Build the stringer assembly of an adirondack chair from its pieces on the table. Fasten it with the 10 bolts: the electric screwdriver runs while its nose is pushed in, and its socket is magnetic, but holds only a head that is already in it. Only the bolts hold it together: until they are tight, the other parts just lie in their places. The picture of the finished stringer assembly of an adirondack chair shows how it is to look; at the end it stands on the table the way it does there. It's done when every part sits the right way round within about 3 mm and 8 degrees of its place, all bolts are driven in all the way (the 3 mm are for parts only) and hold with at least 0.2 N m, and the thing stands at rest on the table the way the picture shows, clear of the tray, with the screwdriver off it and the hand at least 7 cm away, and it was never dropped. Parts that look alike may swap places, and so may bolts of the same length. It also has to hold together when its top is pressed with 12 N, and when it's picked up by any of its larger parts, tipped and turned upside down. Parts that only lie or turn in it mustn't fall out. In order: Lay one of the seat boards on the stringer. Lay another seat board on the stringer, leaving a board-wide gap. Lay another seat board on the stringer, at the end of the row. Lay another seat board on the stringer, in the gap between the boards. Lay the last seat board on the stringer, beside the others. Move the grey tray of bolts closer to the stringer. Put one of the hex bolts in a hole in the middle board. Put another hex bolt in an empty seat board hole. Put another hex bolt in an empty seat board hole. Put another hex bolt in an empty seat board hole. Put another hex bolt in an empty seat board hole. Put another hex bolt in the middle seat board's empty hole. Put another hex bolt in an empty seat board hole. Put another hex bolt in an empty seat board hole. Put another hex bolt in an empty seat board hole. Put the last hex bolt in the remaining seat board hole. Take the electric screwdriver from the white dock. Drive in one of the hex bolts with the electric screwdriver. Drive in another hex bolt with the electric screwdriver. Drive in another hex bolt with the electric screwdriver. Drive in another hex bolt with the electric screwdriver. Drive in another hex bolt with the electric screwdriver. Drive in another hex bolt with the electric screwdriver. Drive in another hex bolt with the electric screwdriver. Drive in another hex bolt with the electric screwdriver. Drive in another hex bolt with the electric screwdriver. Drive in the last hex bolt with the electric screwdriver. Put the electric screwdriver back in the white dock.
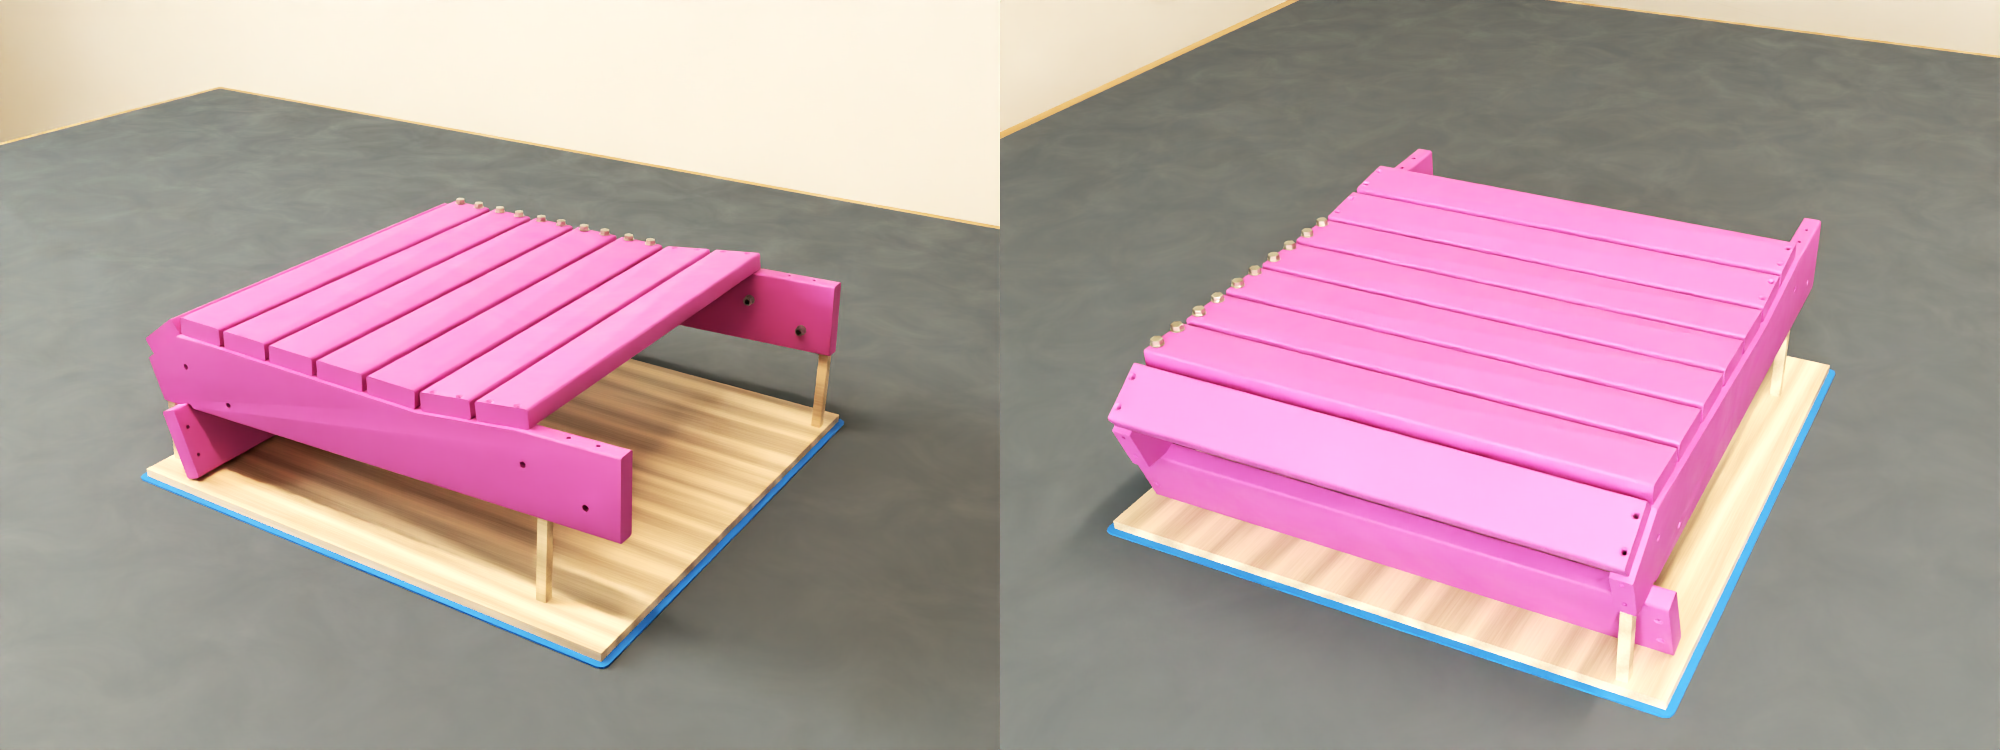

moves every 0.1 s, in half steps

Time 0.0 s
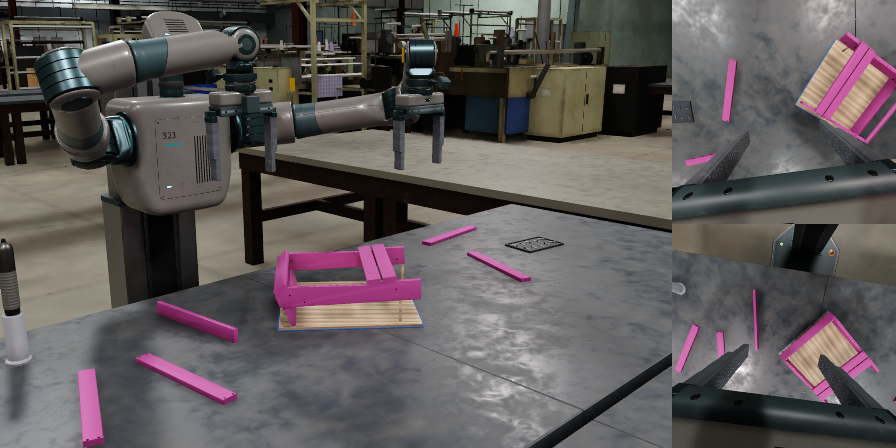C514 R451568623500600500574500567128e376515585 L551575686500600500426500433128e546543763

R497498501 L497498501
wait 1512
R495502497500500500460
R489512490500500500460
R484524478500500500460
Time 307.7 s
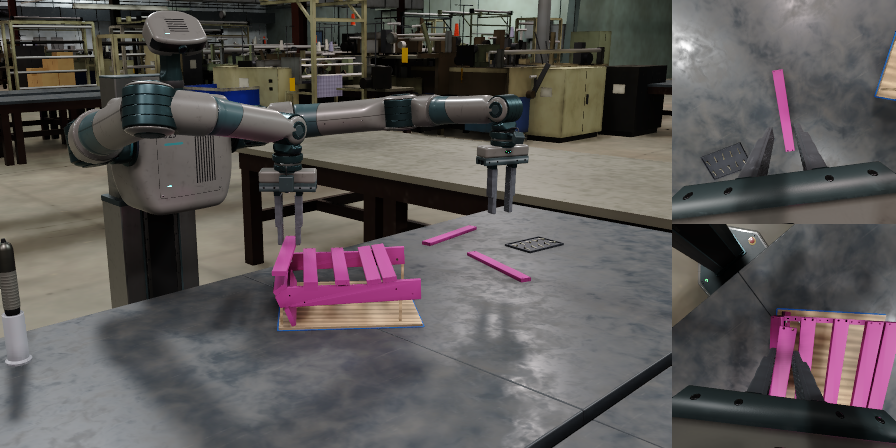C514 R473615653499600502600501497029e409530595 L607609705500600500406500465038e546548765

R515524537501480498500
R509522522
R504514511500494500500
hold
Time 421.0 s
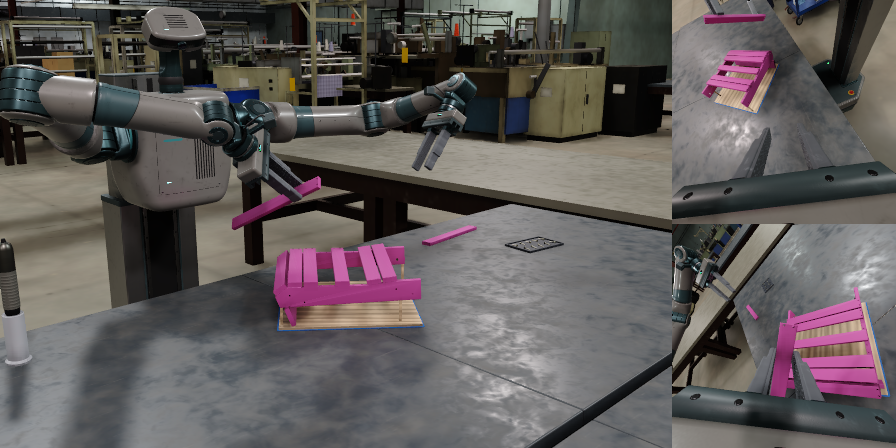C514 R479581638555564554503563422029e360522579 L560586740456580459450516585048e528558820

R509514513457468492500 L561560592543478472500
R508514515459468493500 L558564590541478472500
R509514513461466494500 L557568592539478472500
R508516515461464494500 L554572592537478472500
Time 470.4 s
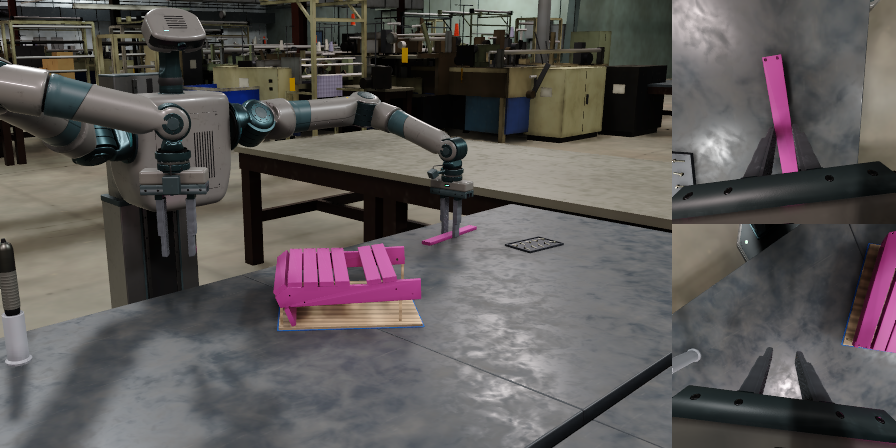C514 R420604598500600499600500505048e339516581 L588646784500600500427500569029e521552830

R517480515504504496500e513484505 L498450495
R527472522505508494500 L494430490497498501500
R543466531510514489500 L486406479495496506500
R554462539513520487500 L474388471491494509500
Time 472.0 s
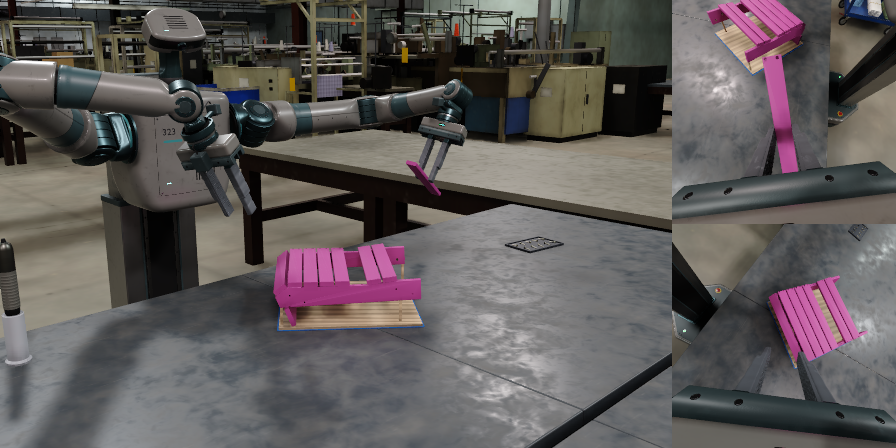C514 R450587619535588531585484451048e344516581 L561594746460584463416482551029e524554826

R531478523533528488500 L416438395481486537500
R529478523533526488500 L416438395481486537500
R525478522533526488500 L416442392480486539500
R523476521535524489500 L414446391480488539500
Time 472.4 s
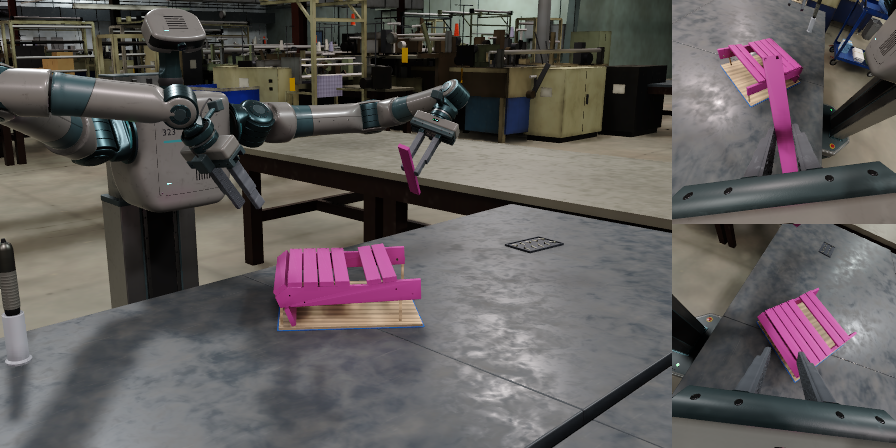C514 R455584622545580540577489437048e341520580 L548585730448571452417470547029e527557823

R520478522536524491500 L413450389483488538500
R517478520536524491500 L414454387483490538500e518528469
R516480517536522491500 L413456389486490537500
R512482517538522492500 L413458393484490537500
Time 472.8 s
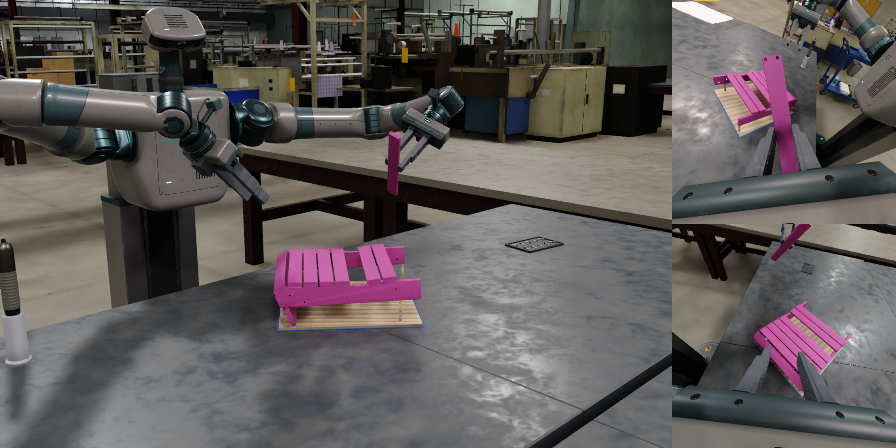C514 R458580625553570548568499427048e338524578 L536578713438555444422458546029e530561818

R510482516538520492500 L412458395486490537500
R508482515539520493500 L415458394486492537500
R507480513539520493500 L416458390486492536500e524546449
R504480511539518493500 L418458387487494534500
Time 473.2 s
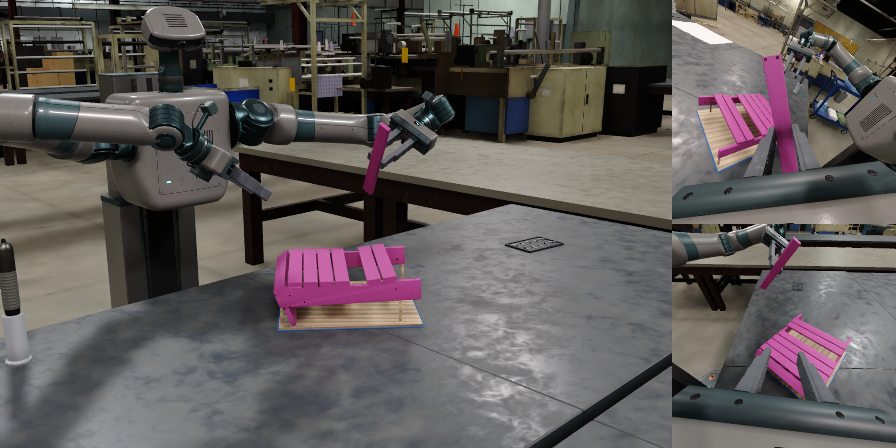C514 R459578627561557555560513421048e335531577 L523572696431539438429447546029e532567813

R502482510541518494500 L416458388488494532500
R499480511540516496500 L411460388488496532500
R499482511542514497500e479548496 L411462388489496530500e523550424
R497480510542514497500 L411464388488496528500
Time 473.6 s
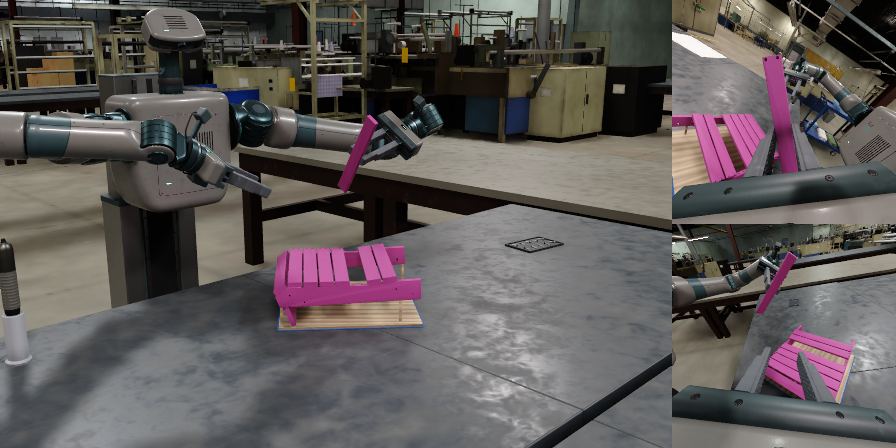C514 R460575629567543560553529420048e331538576 L510567679427523435438438548029e536574802

R495482509542512497500 L414468387489496526500
R493482510542512497500 L416470383490496524500
R491482509542510497500 L413470384491498522500
R490482511542508497500 L410466385492498521500e516542385
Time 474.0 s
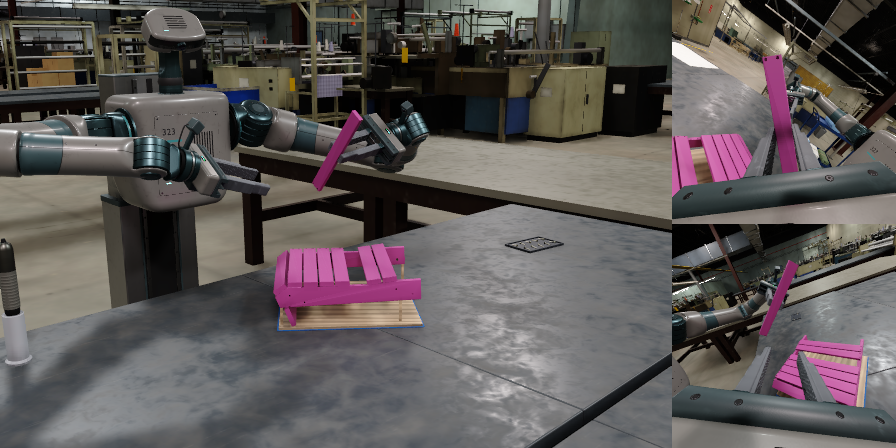C514 R459573630571529564549545426048e327546576 L498562661426511434445433550029e539582788

R490482511542508497500 L411468388493498519500
R489482512542506497500 L414468391494498517500
R491484513542506497500 L419474399495498513500
R493484514539504498500 L425480408495498509500e503510396
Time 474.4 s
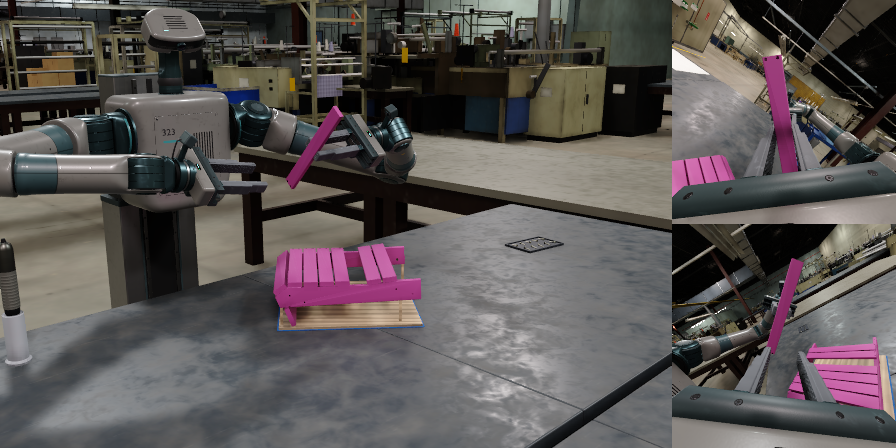C514 R458570631573513566547560436048e324555576 L485558645425503433451430552029e541587771

R498488517535502497500 L436484418497498505500
R503488520530502499500 L446488430
R513490527523500498500 L459490443
R520490531516500499500 L470492458
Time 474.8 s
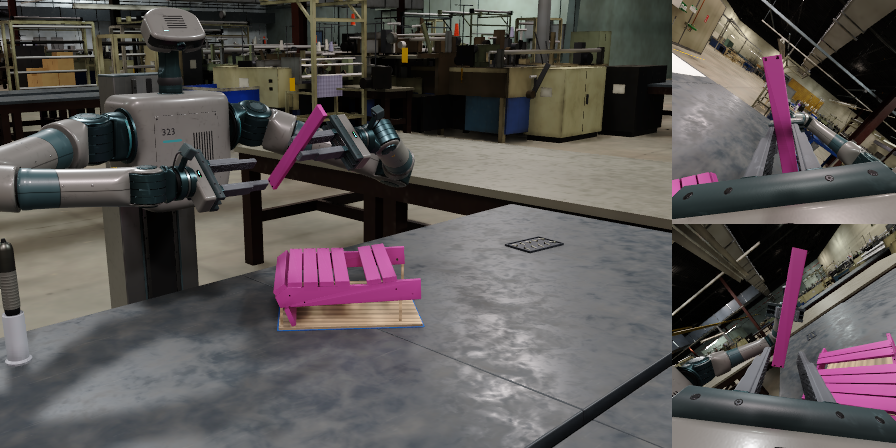C514 R459569634574503567547569445048e324562577 L477556634426501433452429552029e541587758

R522494531510500498500 L480494474
R520494526
R512496520503500499500
R508496511
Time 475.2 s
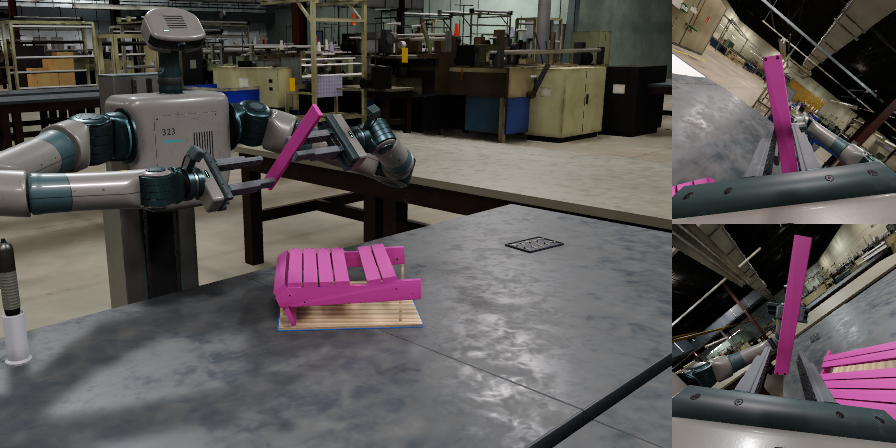C514 R462568638574500567547571448048e328565576 L475555631426501433452429552029e541586754

hold
hold
R499498502 L499498502
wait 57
R501498503
R507500508
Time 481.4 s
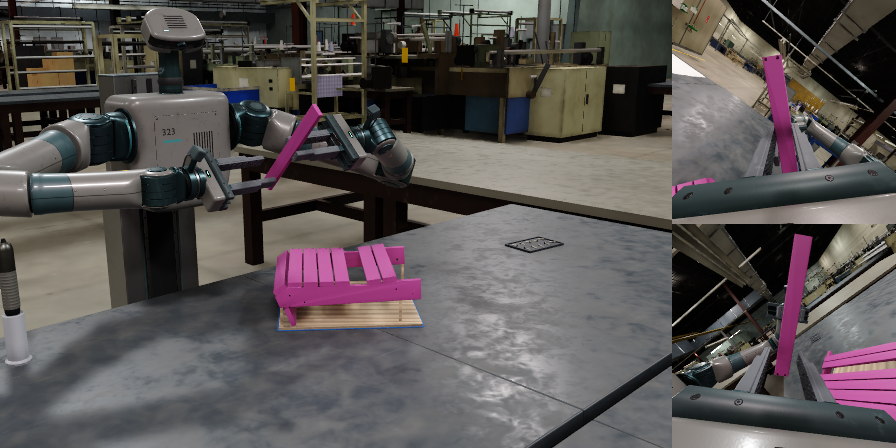C514 R462568638574500567548571448048e329565576 L475555631426501433452429552029e541587754

R515504514500500500494
R519504521
R520504522
R516500522
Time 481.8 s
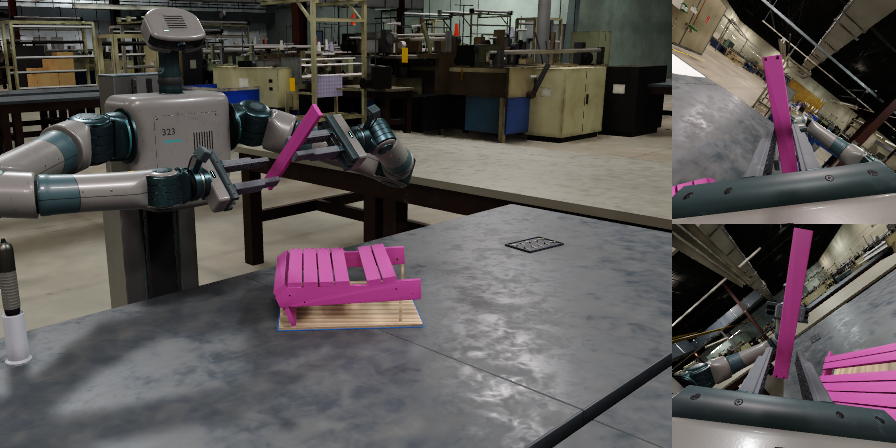C514 R465569640574500567548571448042e332566575 L475555631426501433452429552029e541586754

R513500518
R509498513
hold
hold
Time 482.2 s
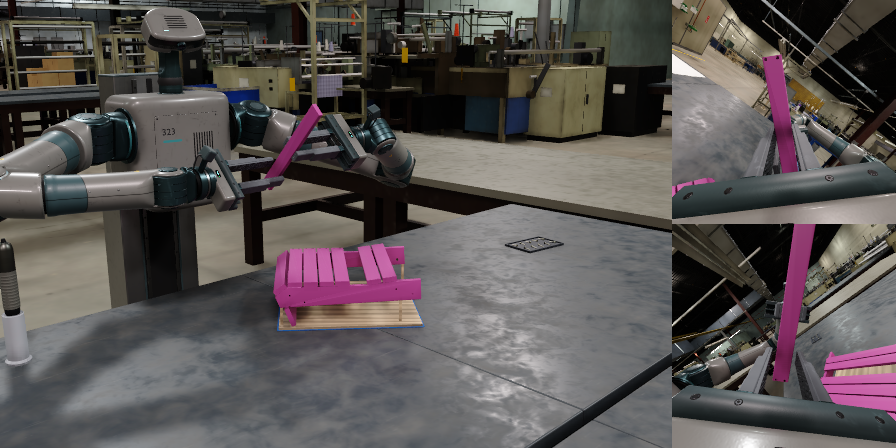C514 R467569642574500567547571448042e335566575 L475555631426501433452429552029e541586754

R499498502500500500460
R499498502500500500460
R499498502500500500470
hold
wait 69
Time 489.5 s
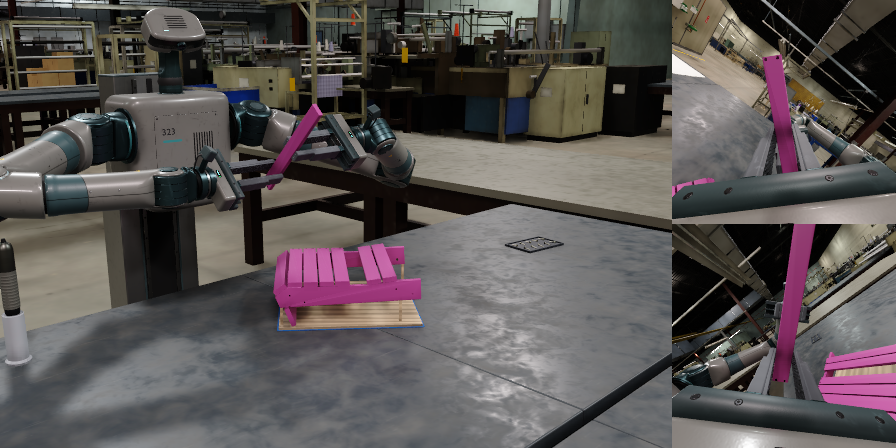C514 R467569642574500567547571448029e335566575 L475555631426501433452429552029e541587754

L499498502500500500519
hold
hold
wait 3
L498498504
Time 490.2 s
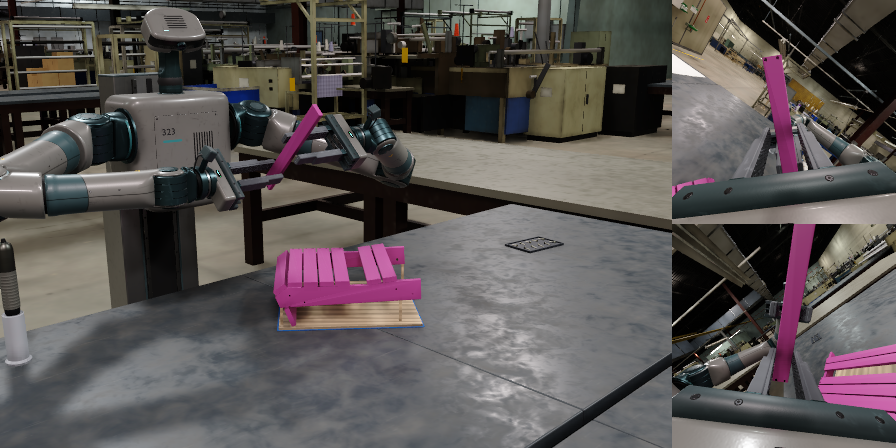C514 R467569642574500567547571448029e335566575 L475555631426501433452429552048e541587754

L506498510
L515498519
L534498535
R497498501 L553498549e501502552
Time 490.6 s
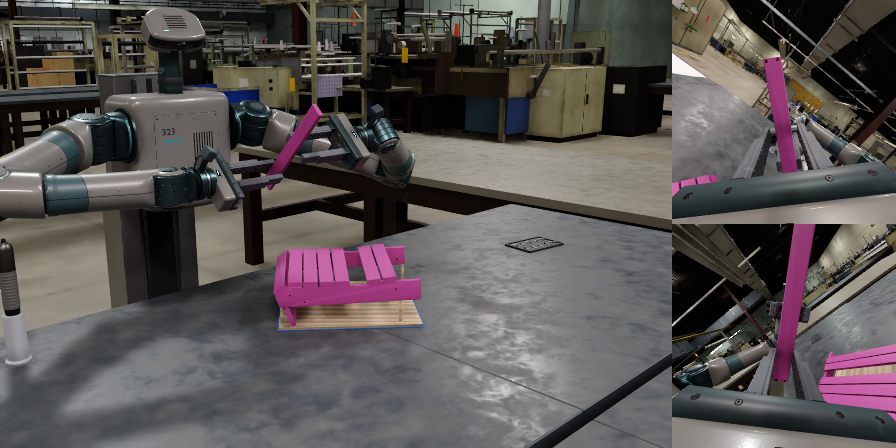C514 R467569642574500567547571448029e335566575 L478555634426501433452429552048e541587756

R489498495 L573498568501500498500
R478498486 L587498585503500495500
R460498473496500503500 L595502595507500490500
R443498458492500507500e439460510 L600508604511500488500e501464599
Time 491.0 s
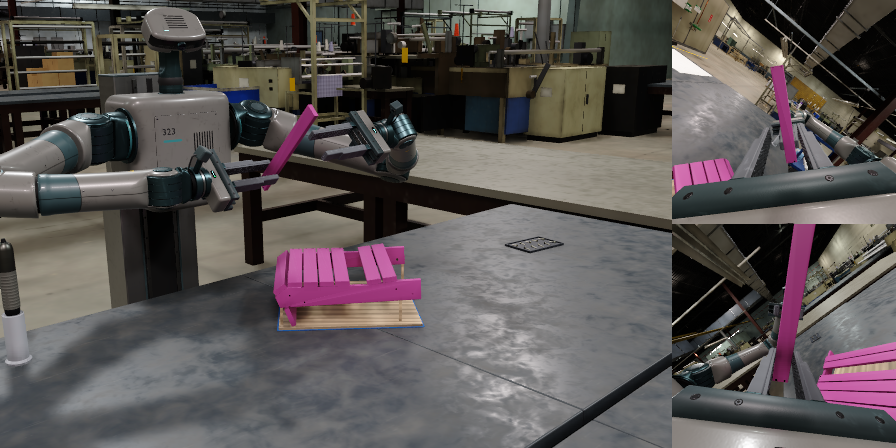C514 R463569640574501567547571447029e332566575 L492556646426504432450429550048e542586769

R427496445486500515500 L601514610515502483500
R415496437479500523500 L602520612520502479500
R414496439473500531500 L602528612525502472500
R418498445469500536500 L597532610529500470500e496436574
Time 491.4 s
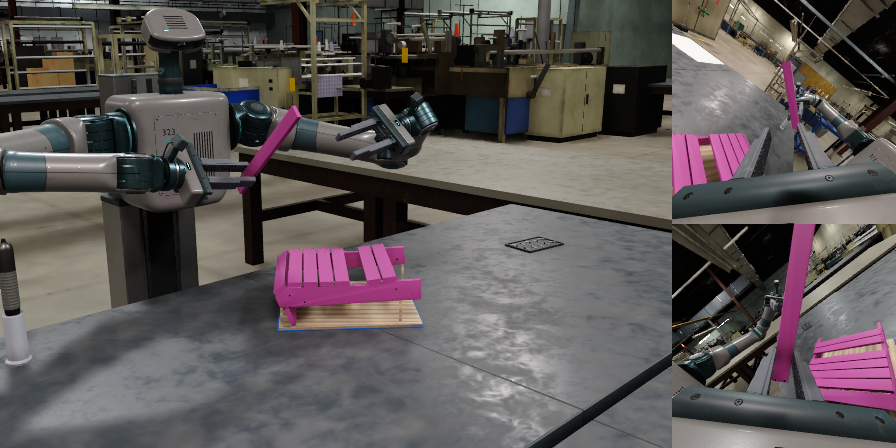C514 R451569631573516566539570440029e319554578 L507559663427519434442431543048e541578784

R428498452466500537500 L593536605531500464500
R434500458465500538500 L585536601534500463500
R443500462465500538500e481410520 L577538595536500460500
R447500467464500540500 L570538592536500460500
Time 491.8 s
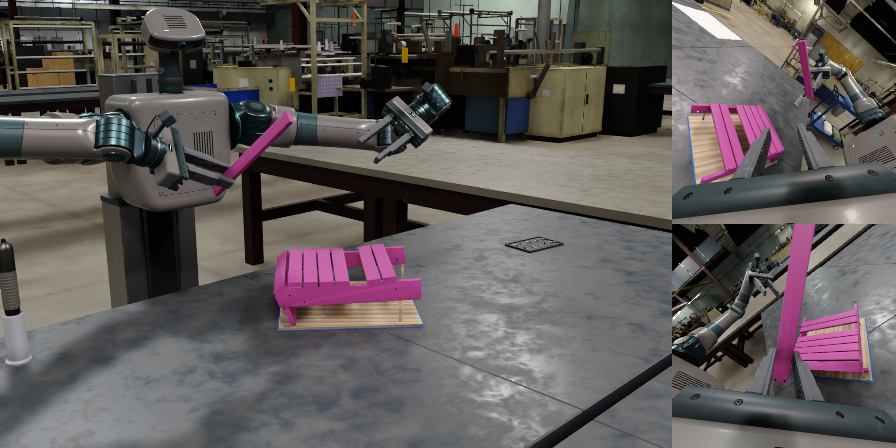C514 R442569624567542561525565428029e311540582 L520565678433543439430436532048e540569793

R452500471464500540500 L563542588537500458500
R455500475464500540500 L556544584537500458500
R456500476465500538500 L551544582539500459500
R455500477465500538500 L546544577537500458500
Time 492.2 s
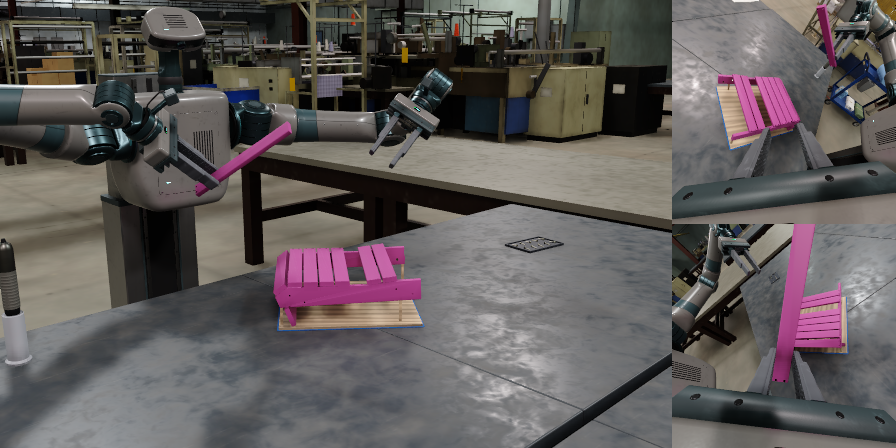C514 R435569620556565551513554417029e312528584 L529572691445567450417448521048e540563797

R457502478465500538500e528422516 L543544574539500459500
R455502482465500538500 L541546570537500458500
R457502483465500538500 L539548569537502458500
R456500485464500540500 L536552570536500460500
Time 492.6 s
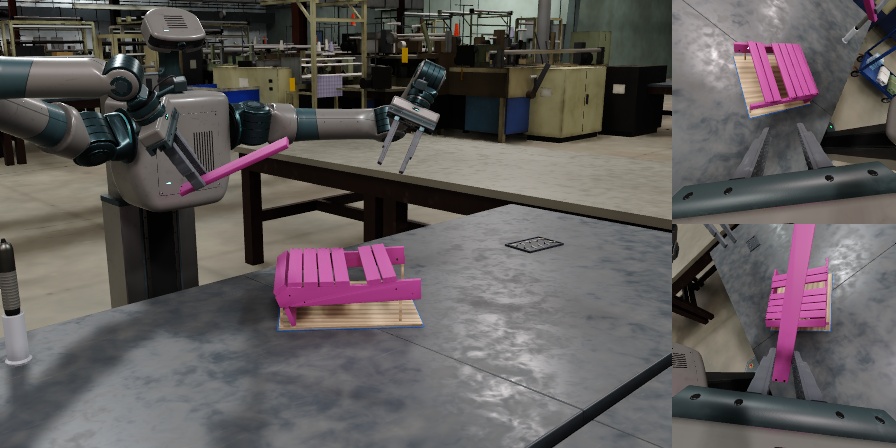C514 R429570617541583538503540408029e315516587 L535579702462585464408463512048e540560798

R455502486464500540500 L536556570536500460500
R455502486465500538500 L535560569536500460500
R456502489465500538500 L535562574536500460500
R455502491468500537500e551426528 L533566577536500460500
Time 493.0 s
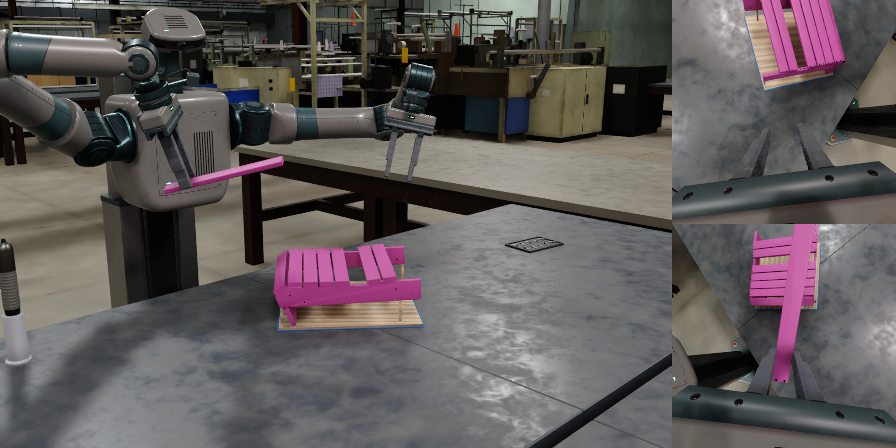C514 R422571615522595521497522403029e322505590 L541589712481596482402482507048e539559800

R457500492469500536500 L532568579534500463500e490496524
R457500492470500532500 L531570576530500468500
R458500494475500528500 L528566568523500476500
R460502495480500521500 L523560561515500483500
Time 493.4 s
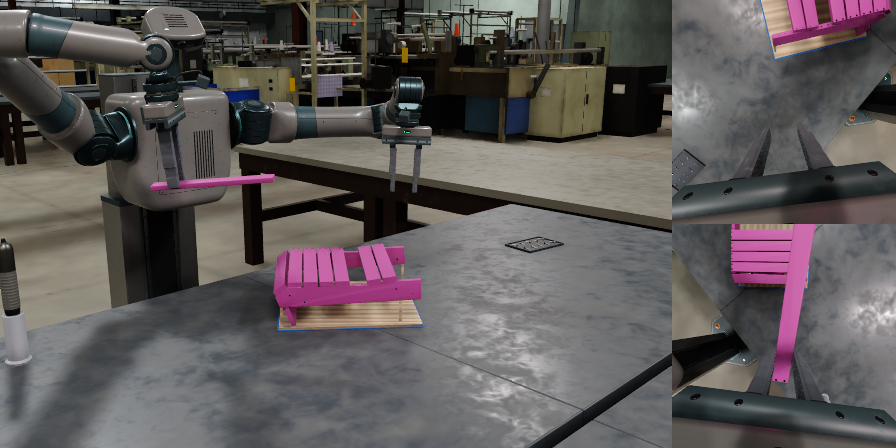C514 R416571614506600506494507400029e329495594 L546600724497600497400497505048e537559805

R462502494486500515500 L517548547
R467502494490500511500 L510534534505500494500
R475500496 L503520520
L502508510
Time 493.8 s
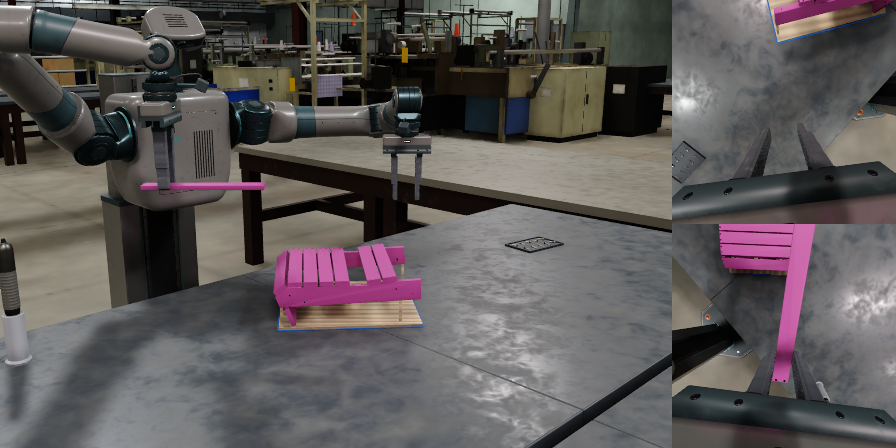C514 R412572613500600501494501400029e329492595 L548605729500600500400500505048e534559810

hold
hold
hold
L497498501
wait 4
R497496501 L497494501
R497486501 L497486501e501490498
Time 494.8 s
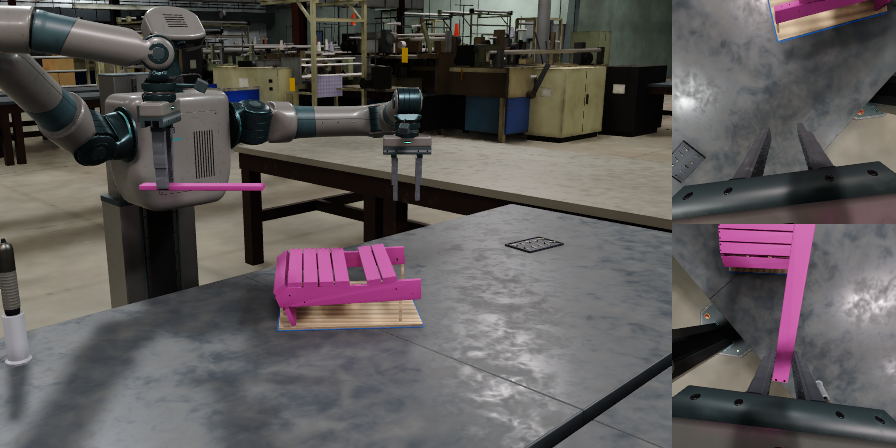C514 R411572613499600501494501400029e329492595 L548605729500600500400500505048e534559810

R497474501 L497472501e501476498
R497458501e502462501 L497458501e501460498
R497446501e502450501 L497444501e501446498
R497432501e502438501 L497432501e501434498
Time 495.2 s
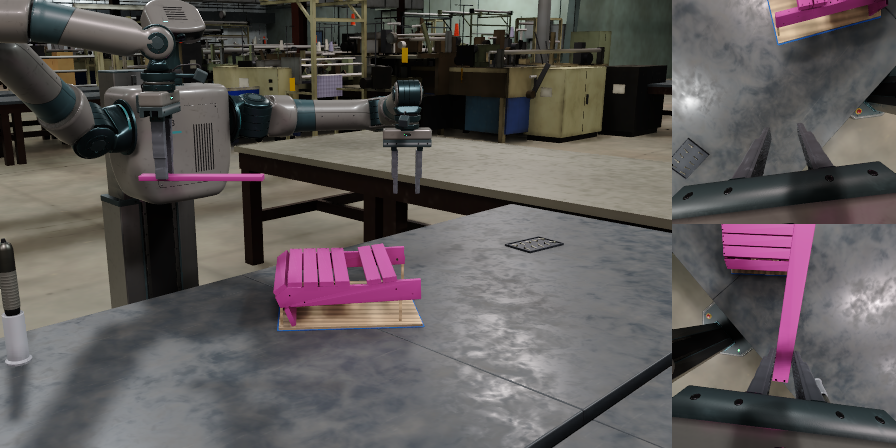C514 R411566613499600501494501400029e329487596 L548599729500600500400500505048e534554810

R497420501e501424498 L497420501e501422498
R497410501e501414498 L497412501e501414498
R497404501e503404495 L497404501e501406498
R497400501e504396493 L497398501e502402496
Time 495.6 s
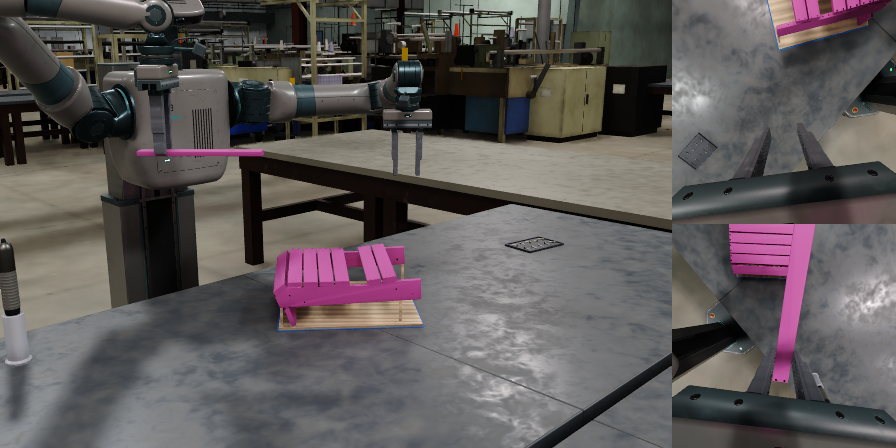C514 R411552613499600501494501400029e329476597 L548586729500600500400500505048e534541811

R497398501e504390488 L497394501e502398496
R496396500e505386482 L497396501e501398498
R496400500e505384478 L497398501e501402498
R496404500e506384471 L497404501e501406498
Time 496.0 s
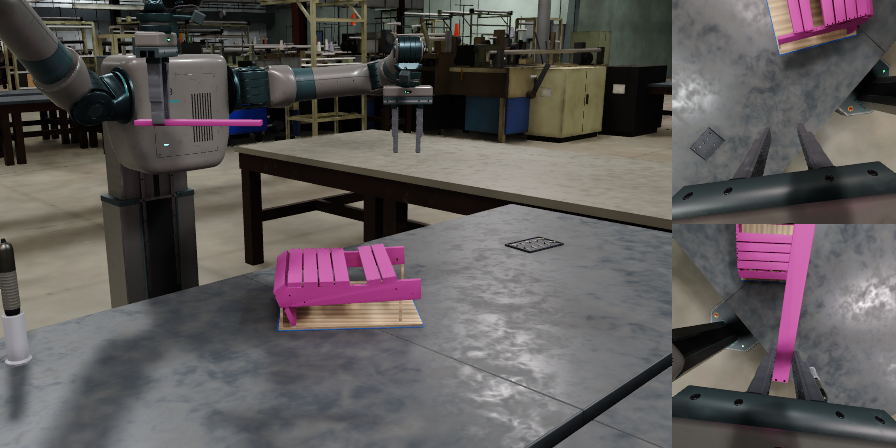C514 R411537613499600501494500400029e328463600 L548571729500600500400500505048e534526811

R497412501e507388468 L498412499e502414496
R497422501e507394463 L497422501e502424496
R496434500e507404459 L498434499e502436496
R496448500e506416458 L497448501e501450498
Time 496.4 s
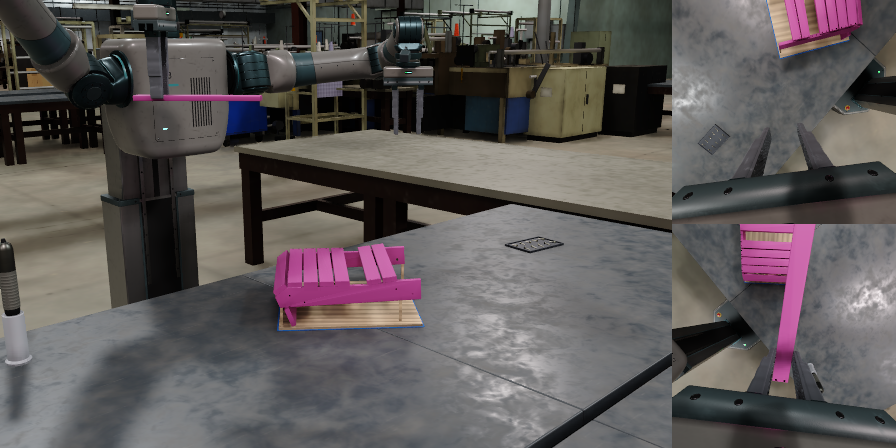C514 R412525613498600501494500400029e328451601 L548559729500600500400500505048e534513810

R496464500e506430458 L497462501
R496478500e506446461 Le501478498
Re505462464
Re504474471 Le502504496
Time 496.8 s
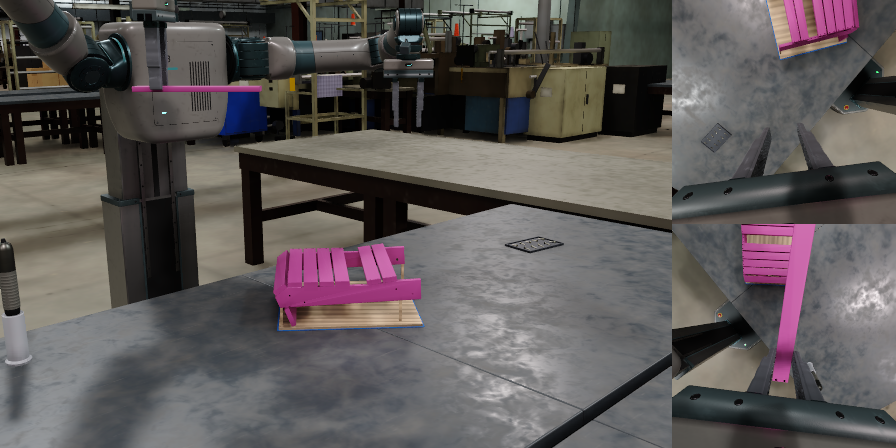C514 R411522613499600501494500400029e329444598 L548555729500600500400500505048e534508811

hold
hold
hold
hold
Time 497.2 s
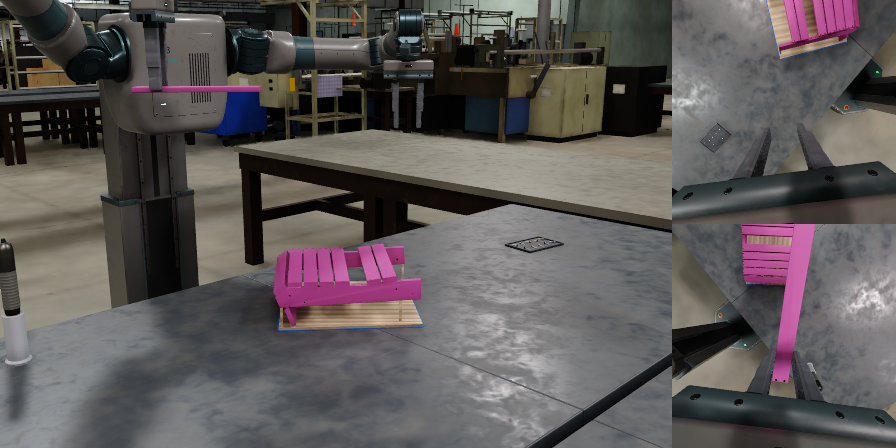C514 R411522613499600501494501400029e329442596 L548556729500600500400500505048e534508811

hold
hold
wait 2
B500504500
B499514500
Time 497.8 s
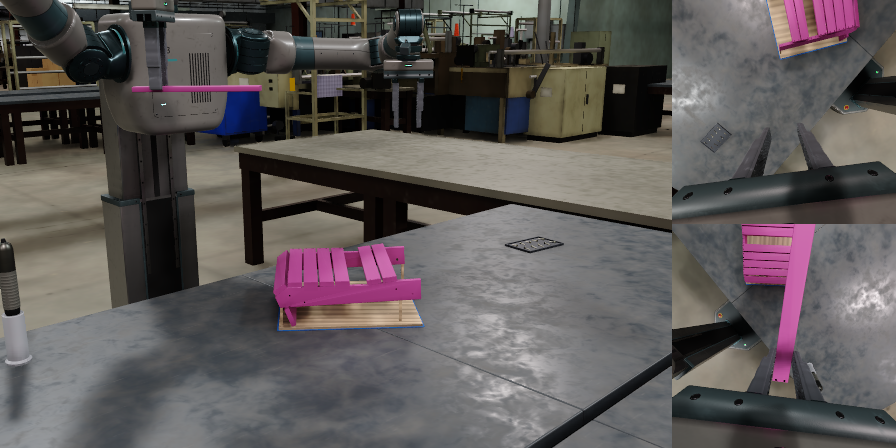C514 R412522613499600501494501400029e329442596 L548555729500600500400500505048e534509811

B498528500
L504500506 B496541500
B495552500
B495559500
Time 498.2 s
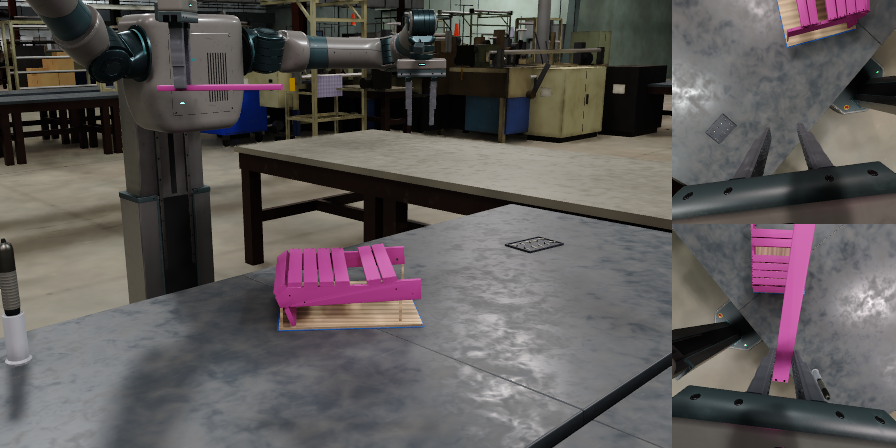C514 R424522626499600501494501400029e340442607 L560555742500600500400500505048e545509822

B495563500
B495564500
B495561500
B495555501
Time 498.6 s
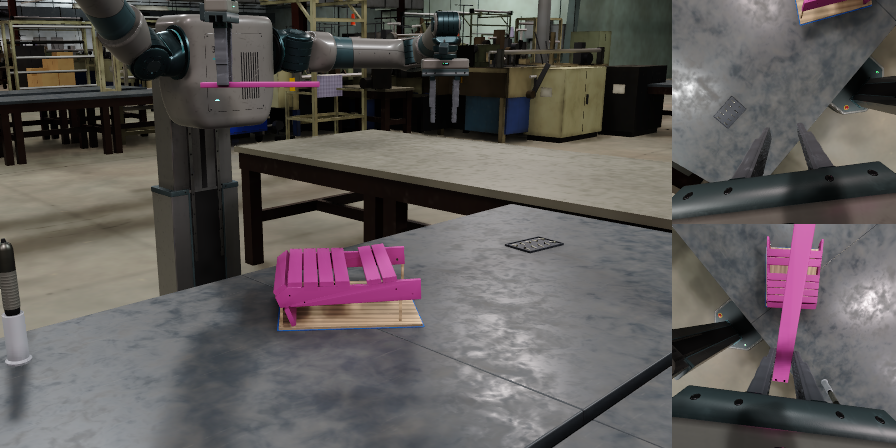C514 R442522646499600501494500400029e357442626 L579556761500600500400500505048e563509840

B496547501
B497536500
B498523500
hold
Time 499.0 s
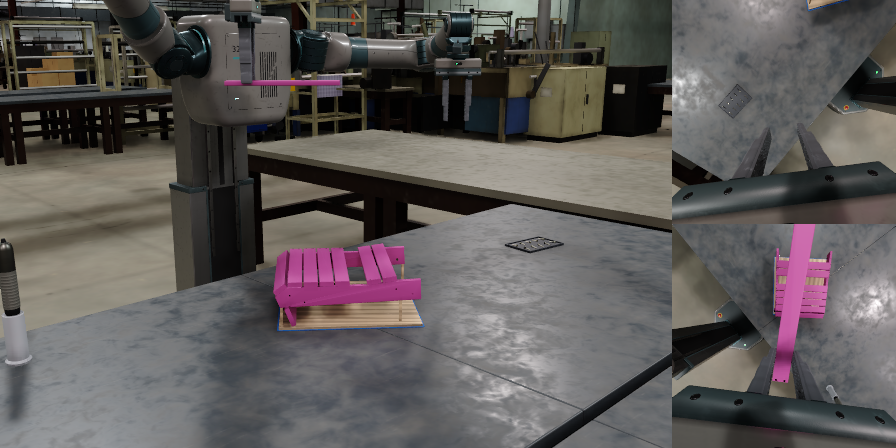C514 R452521656499600500494500400029e368443637 L588556772500600500400500505048e573509852

hold
hold
R496498500501500498500
hold
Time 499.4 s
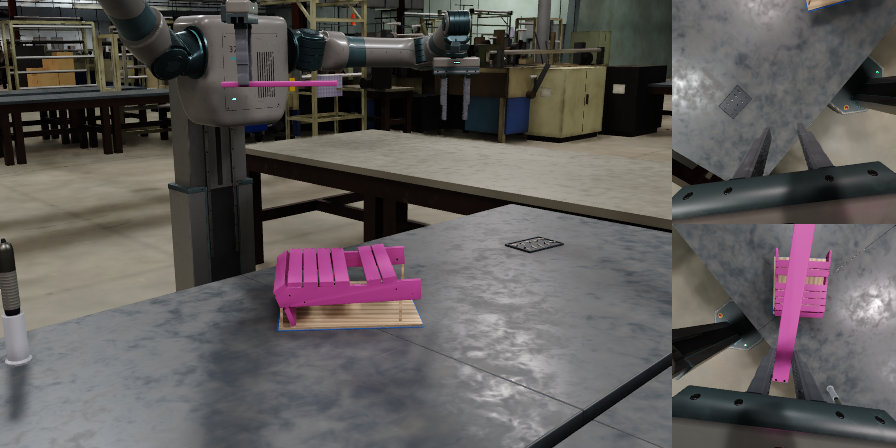C514 R450522654500600501494501400029e368443637 L586555770500600500400500505048e573509852

hold
hold
hold
hold
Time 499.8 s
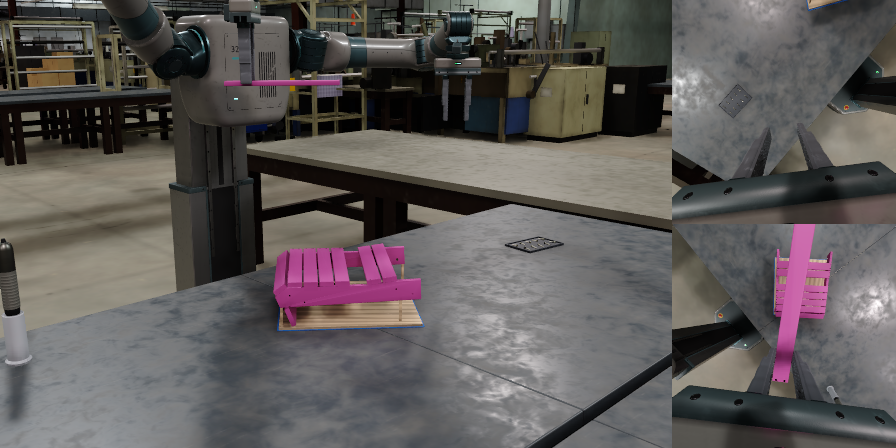C514 R451522655499600501494501400029e368442637 L587556771500600500400500505048e573509853

hold
hold
hold
hold
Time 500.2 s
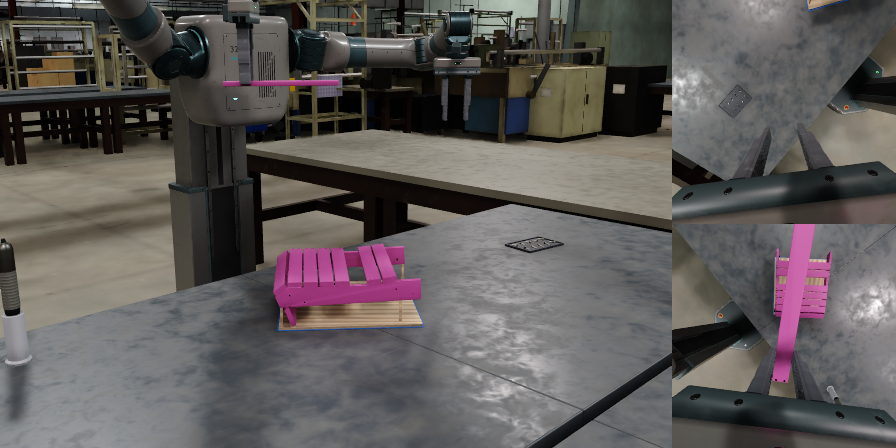C514 R451522655500600501494501400029e368443637 L587555771500600500400500505048e573509852

hold
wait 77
R499500502
R508506502
R523514503500502500500
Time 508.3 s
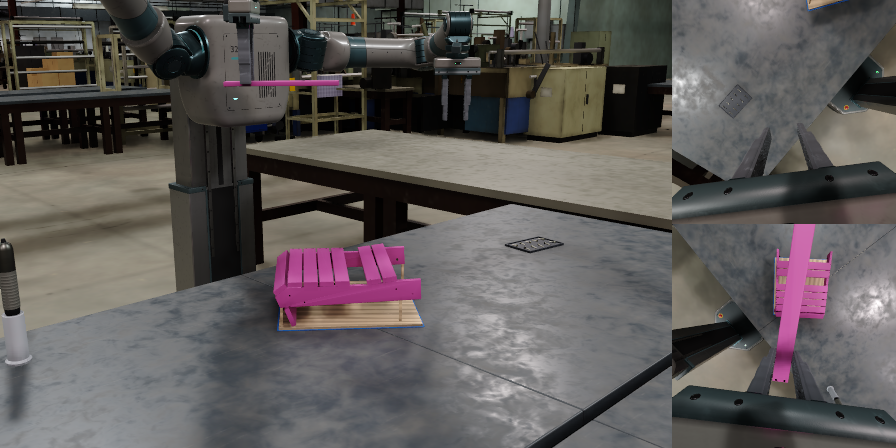C514 R451522655500600501494501400029e368442637 L587555771500600500400500505048e573509852

R544526502500508500500
R562538502500514500500
R577552503501526498500
R585562505501534498500
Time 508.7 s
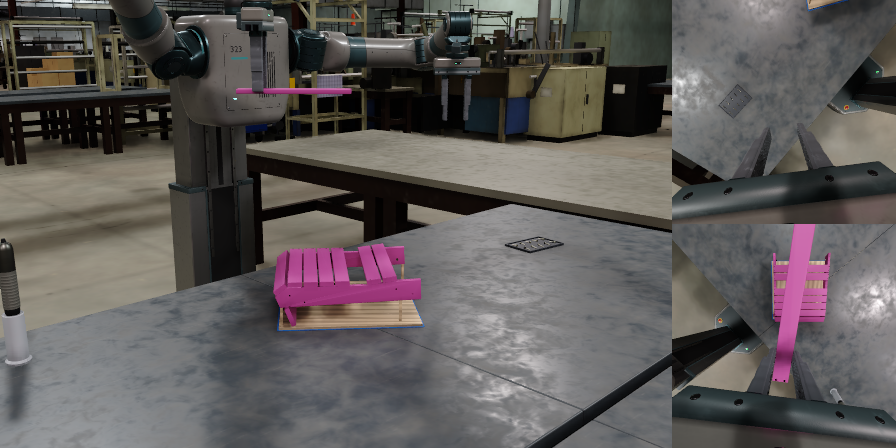C514 R459527655499600501488501401029e379442636 L587555771500600500400500505048e573509852

R586564503499542497500
R580564500499546497500e603512492
R575562502499550497500e594524487
R570564504501552498500
